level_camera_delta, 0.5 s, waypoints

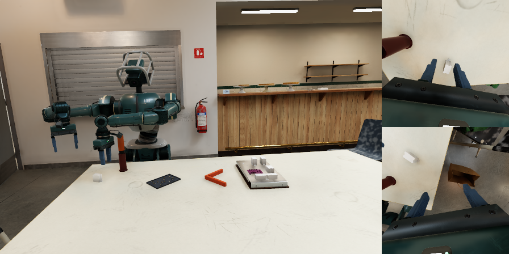R -656 286 1108, 0 100 0, -83 0 -55, 84. L -452 359 1095, 0 100 0, -23 0 -97, 42. Base. Camera 467, -1 18 98, 100 4 0

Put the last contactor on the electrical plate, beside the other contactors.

R500500500 L500500500 B500483500
